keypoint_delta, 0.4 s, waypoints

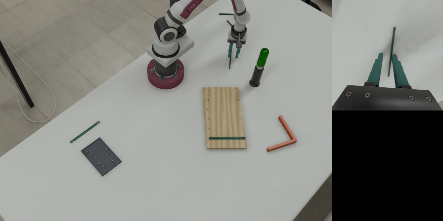R 326 1326 1196, 0 100 0, -99 0 17, 24. Camera 1345, 0 83 55, 100 0 0

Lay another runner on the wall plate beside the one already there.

R511499499500500500500501500
